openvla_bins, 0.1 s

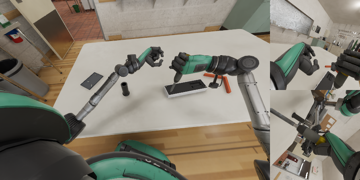R 169 -137 411, -50 -60 63, -85 46 -24, 0, tips 36 65 101, 20 36 71, 5 35 69, -10 32 63, -22 32 60. L 144 -156 455, 96 19 20, -16 97 -17, 4, tips 18 -33 106, 18 -61 107, 6 -43 74, -10 -41 66, -22 -39 60. Base. Head 20 46. Camera 497, -5 -58 -81

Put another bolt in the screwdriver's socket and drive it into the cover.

128 129 130 128 128 128 0 128 128 128 128 128 128 128 128 128 128 128 128 128 128 128 131 125 130 140 122 129 10 128 128 128 128 128 128 128 128 128 128 128 128 128 128 128 128 128 128 128 128
